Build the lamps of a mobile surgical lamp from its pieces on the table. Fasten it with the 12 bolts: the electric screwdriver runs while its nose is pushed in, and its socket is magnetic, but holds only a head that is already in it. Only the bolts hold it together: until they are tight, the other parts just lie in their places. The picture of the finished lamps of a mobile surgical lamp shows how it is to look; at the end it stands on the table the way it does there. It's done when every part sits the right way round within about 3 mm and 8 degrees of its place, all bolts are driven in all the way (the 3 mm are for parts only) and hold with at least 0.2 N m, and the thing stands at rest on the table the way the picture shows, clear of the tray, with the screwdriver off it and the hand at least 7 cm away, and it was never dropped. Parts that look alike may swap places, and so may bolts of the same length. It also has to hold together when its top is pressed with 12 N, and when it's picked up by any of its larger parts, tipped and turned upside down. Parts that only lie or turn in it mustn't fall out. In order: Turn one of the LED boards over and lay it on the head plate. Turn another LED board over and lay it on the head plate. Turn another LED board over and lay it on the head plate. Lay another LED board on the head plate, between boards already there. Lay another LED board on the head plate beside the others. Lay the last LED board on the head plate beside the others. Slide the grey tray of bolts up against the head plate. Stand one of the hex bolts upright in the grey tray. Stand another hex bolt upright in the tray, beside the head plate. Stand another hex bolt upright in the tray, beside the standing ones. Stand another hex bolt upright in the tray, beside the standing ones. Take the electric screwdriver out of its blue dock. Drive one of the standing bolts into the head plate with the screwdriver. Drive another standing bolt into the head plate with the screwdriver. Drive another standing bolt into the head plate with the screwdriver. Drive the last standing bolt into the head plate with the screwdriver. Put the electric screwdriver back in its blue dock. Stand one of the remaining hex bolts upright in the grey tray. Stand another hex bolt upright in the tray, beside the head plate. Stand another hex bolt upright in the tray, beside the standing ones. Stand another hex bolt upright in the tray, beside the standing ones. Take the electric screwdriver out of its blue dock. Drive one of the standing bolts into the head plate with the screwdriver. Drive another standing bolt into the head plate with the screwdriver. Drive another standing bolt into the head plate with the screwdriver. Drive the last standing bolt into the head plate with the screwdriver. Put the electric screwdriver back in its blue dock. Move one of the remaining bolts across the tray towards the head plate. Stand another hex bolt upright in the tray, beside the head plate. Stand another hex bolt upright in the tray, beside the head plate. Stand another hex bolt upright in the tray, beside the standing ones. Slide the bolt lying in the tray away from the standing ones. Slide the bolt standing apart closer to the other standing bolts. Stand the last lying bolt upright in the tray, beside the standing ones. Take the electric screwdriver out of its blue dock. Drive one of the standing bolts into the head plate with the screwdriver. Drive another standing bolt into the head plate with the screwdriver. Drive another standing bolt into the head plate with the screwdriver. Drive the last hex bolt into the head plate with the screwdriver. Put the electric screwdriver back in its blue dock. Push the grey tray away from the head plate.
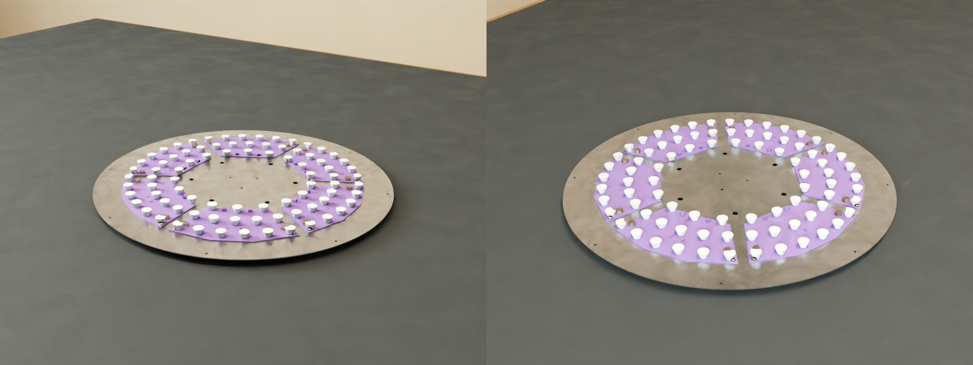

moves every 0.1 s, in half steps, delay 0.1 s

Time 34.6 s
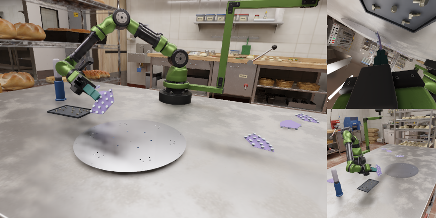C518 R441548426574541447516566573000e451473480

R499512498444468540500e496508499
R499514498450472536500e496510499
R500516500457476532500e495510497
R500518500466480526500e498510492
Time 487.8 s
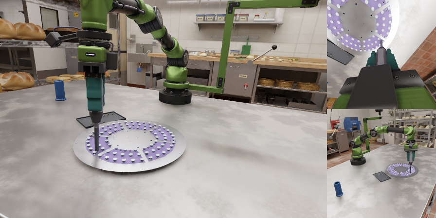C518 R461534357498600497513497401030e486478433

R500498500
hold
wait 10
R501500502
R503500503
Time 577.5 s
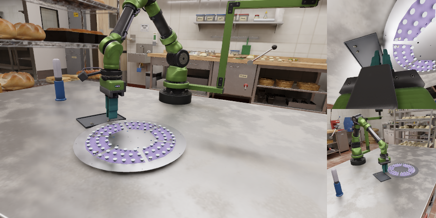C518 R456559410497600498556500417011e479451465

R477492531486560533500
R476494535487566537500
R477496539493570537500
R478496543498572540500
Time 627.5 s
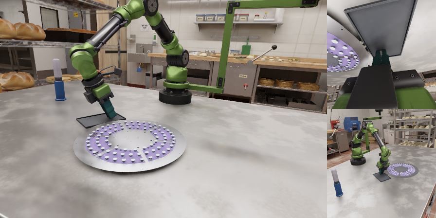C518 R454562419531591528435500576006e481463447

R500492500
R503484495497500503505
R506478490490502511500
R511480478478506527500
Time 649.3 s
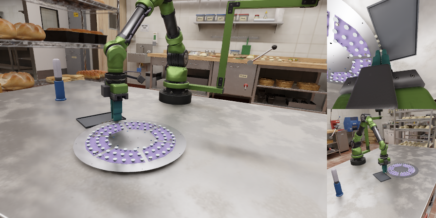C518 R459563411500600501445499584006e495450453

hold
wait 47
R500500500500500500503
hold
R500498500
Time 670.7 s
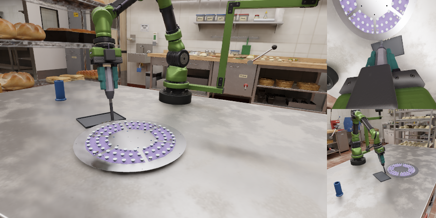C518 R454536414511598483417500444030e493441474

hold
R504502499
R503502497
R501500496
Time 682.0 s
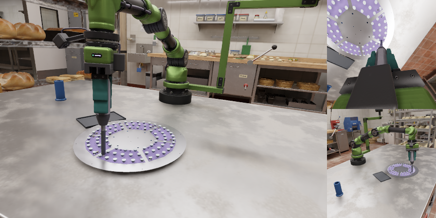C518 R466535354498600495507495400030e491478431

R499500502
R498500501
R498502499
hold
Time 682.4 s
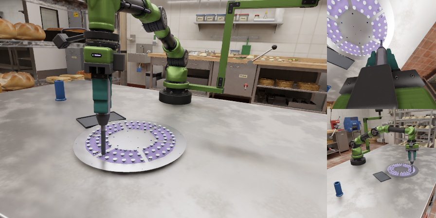C518 R465535354499600495507495400030e490477432

R499502498
hold
R499506498
R499508498
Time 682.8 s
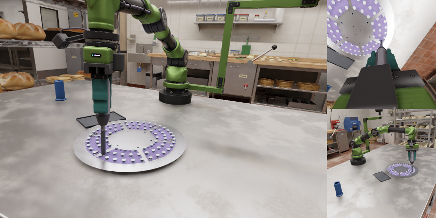C518 R465535354499600495507495400030e490478431

R499510498
hold
R499508498
hold
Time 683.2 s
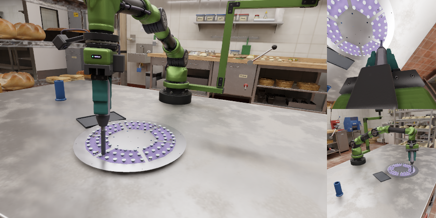C518 R465535354499600495507495400030e490478431

R499510498
hold
R500508500
hold
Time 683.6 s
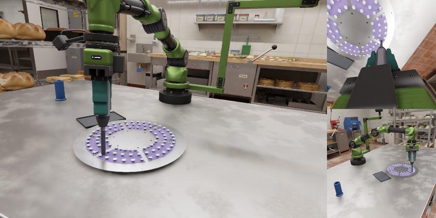C518 R465536354498600495507495400030e490478431

hold
hold
hold
hold
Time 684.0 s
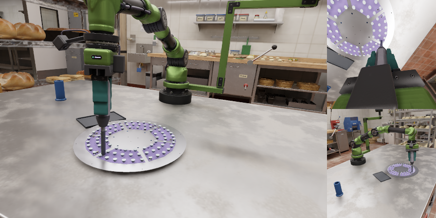C518 R465536354498600495507495400030e490478431

hold
R499510498
hold
hold
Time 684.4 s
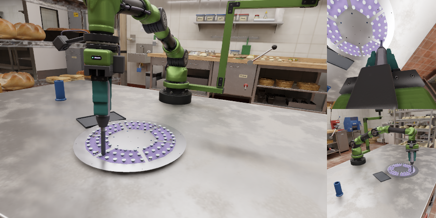C518 R465536354499600495507495400030e490478431

hold
R500508500
hold
hold
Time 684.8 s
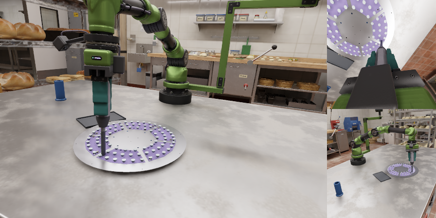C518 R465536354498600495507495400030e490478431

hold
hold
hold
R500510500
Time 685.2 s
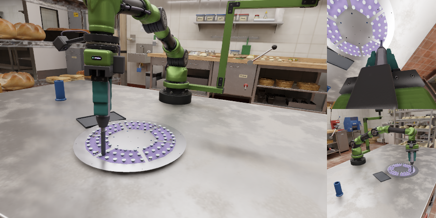C518 R465536354498600495507495400030e490478431

hold
hold
hold
R499508498
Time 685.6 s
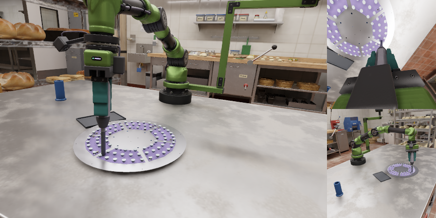C518 R465536354498600495507495400030e490478431

hold
hold
hold
hold
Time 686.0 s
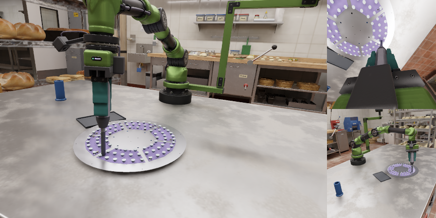C518 R465536354498600495508495400030e490478431

hold
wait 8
R500494500
R500466500
R500458500
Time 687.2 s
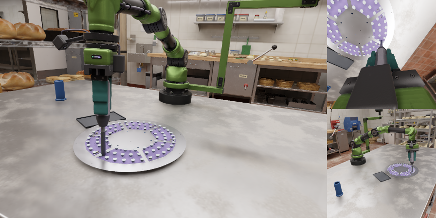C518 R465535354498600495508495400030e490478431

R500470500
hold
R500498500
hold
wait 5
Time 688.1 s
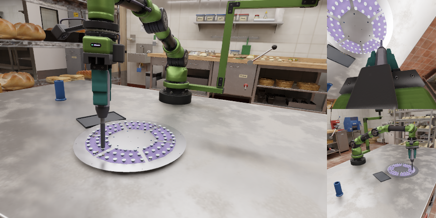C518 R465530354498600495507495400030e491478431

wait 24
R497498513502506499500
R492498531501516498500
R486496556500526494500
R484496579502538491500
R479498593501544489500
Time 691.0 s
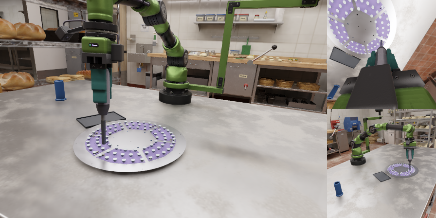C518 R464530361500600496496496400030e489470437

R476498596501546487500
R476498597501548487500
R476498597499548488500
R476498597497548488500
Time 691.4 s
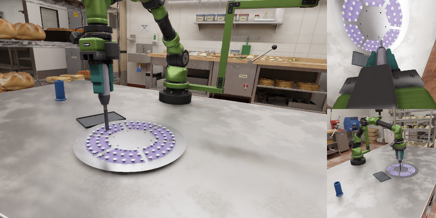C518 R459530381507600494462497408030e487454453

R476496596497548488500
R477498591497544490500
R479502584497542490500
R487510561498530492500
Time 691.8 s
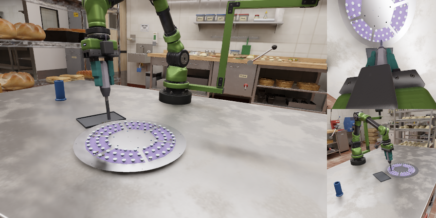C518 R453530404512598487429500430030e490443470

R496520530499516496500
R500518508500506500500
R501508502
R500500500
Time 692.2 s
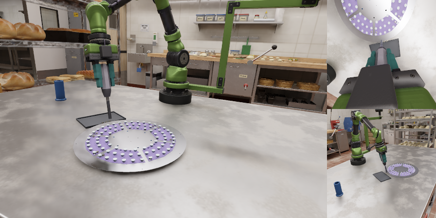C518 R452533410513598484421501439030e490442472

hold
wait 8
R498500501
R497502505
R496502507
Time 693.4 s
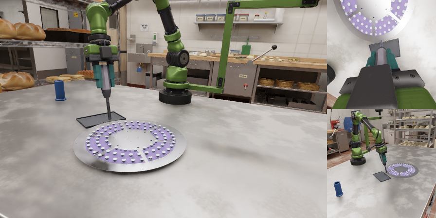C518 R452534410513598484421501438030e490442472

R494502510
R496504507
R499504502
R500504500
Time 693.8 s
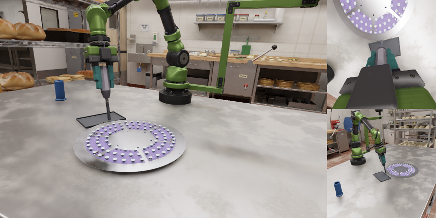C518 R451535412513598484421501438030e489442472

R502504499
R502504499
R499504498
hold
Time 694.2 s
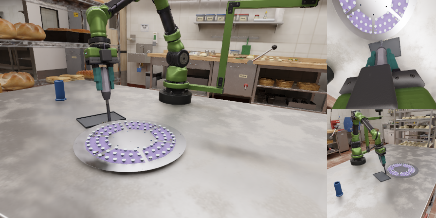C518 R451536412513598484421501439030e489443472

R500498500
hold
hold
hold
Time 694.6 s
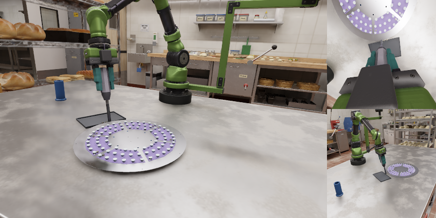C518 R451536412513598484421501439030e489443472

hold
hold
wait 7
R498500499
R495502497
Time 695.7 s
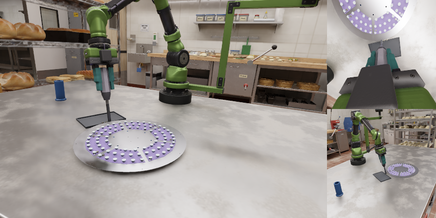C518 R451536412513598484421501439030e489443472

R496502499498500501500
R499502502
R501502504
R503502503
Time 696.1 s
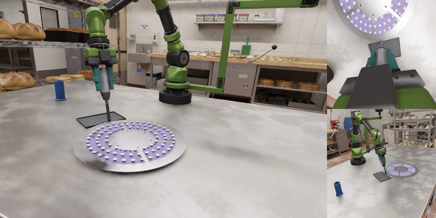C518 R451536412514598484421501438030e489443472

hold
R504500499
R503500497
R503500495
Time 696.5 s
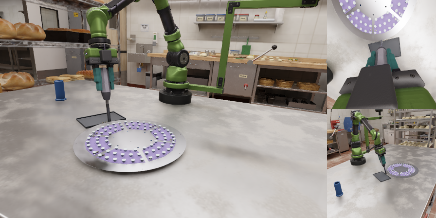C518 R451536412513598483421500439030e489442473

R501500496
R499500496
R497500497
R496500499
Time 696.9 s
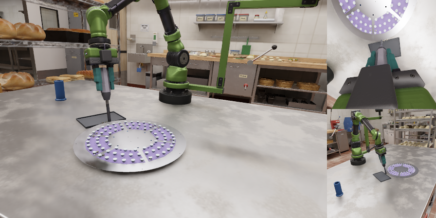C518 R451536412513598485421501439030e489443472

R496502501
R497500503
R501500502
R502500499
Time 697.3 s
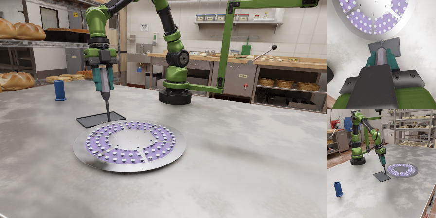C518 R451536412514598484421501438030e489443472

hold
hold
hold
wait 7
R500498500
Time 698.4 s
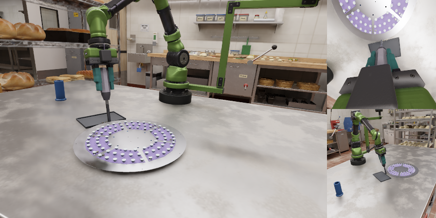C518 R451536412513598484421500438030e489443472

R501486502
R502472499
R503468495498500501500
R506476492
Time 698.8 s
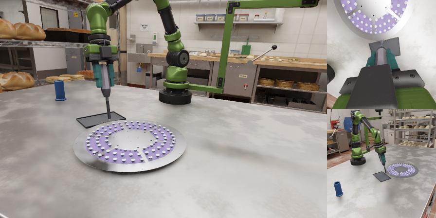C518 R451533412513598484421500439030e490442473

R505486495
hold
hold
hold
hold
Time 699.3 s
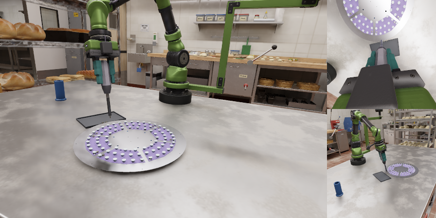C518 R452530411513598483421500438030e491441474

hold
hold
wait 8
R504498493500498500500
R515498477501494502500
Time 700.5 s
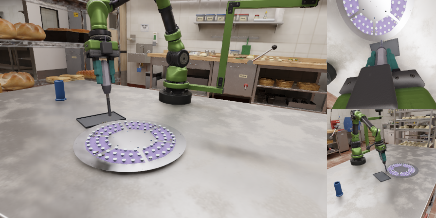C518 R452530411513598483421500438030e491441473

R525496456503490503500
R537494436505486505500
R546496424505482505500
R550496418503478505500
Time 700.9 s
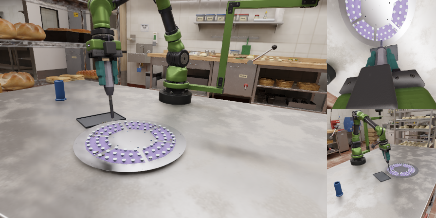C518 R459530400512599487427500432030e491444466

R552498416504478507500
R551498414504478507500
R551498412504478507500
R553496411502480508500
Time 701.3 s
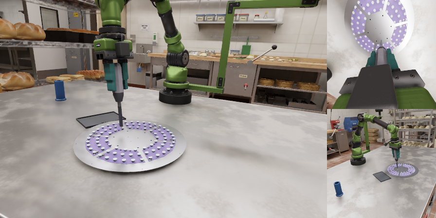C518 R469530384509599492438499422030e492449457

R553496413502480508500
R551494412502478508500
R549494412502478508500
R547498419502480508500
